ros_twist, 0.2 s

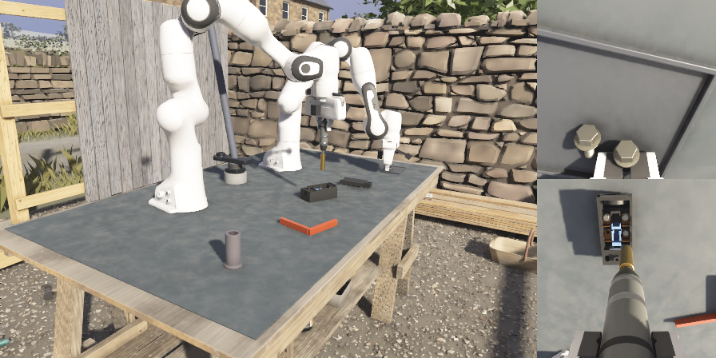R 423 -14 283, 1 1 -100, 89 -46 0, 31. L 499 585 20, 0 0 -100, 25 -97 0, 5. Camera 1057 -1378 490, -52 81 -27, 84 54 2

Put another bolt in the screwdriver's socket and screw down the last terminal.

right_twist: {linear: {x: 0.000, y: 0.000, z: -0.002}, angular: {x: 0.00, y: 0.00, z: 0.00}}
right_gripper: {position: 0.000}
left_twist: {linear: {x: -0.004, y: -0.082, z: 0.087}, angular: {x: 0.00, y: 0.00, z: 0.00}}
left_gripper: {position: 0.000}
